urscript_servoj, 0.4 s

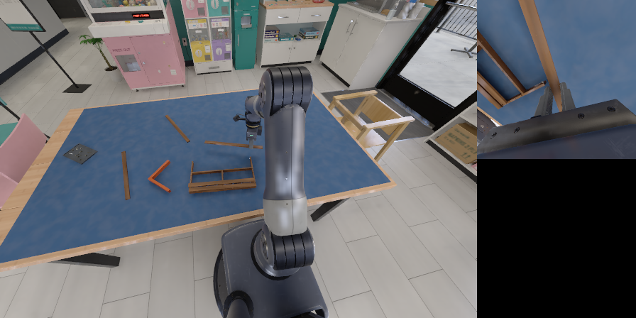R joints 5 46 77 1 63 -76, 543 -41 69, -11 2 -99, 93 -34 -11, 18. Torso joints 430. Base. Camera 14 138 687, 59 -12 -80, -20 -98 0
servoj([0.0925, 0.8049, 1.3404, 0.0200, 1.1010, -1.3254])
rq_move(213)
set_torso([0.430])
set_base([0.000, 0.000, 0.0000])

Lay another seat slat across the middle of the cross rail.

servoj([-0.0002, 0.6599, 1.6209, 0.0394, 1.0346, -1.4030])
rq_move(224)
